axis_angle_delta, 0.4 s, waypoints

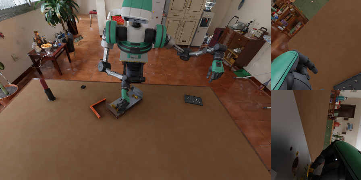R 595 -104 813, 50 -61 -61, 79 61 4, 3, tips 14 33 124, 16 58 125, 6 44 68, -10 41 60, -21 40 54. L 442 545 1002, 0 0 -100, -99 17 0, 23, tips 15 -20 125, 15 -73 125, 7 -44 75, -10 -41 66, -21 -39 60. Base. Camera 1155 -37 1515, -74 5 -68, 1 100 7

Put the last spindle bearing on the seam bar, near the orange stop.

right position: -0.1 0.1 -0.4; rotation: 0.33 -0.52 0.79 1.5; gripper: 0.0; thumb: 0.1 0.4 -0.1; index: 0.1 -0.4 -0.1; middle: 0.0 0.0 -0.1; ring: 0.0 0.0 0.0; little: 0.0 0.0 0.0
left position: 0.0 0.0 0.0; gripper: 2.3; thumb: 0.0 0.0 0.0; index: 0.0 0.0 0.0; middle: 0.0 0.0 0.0; ring: 0.0 0.0 0.0; little: 0.0 0.0 0.0
base: 0.0 0.0 0.0
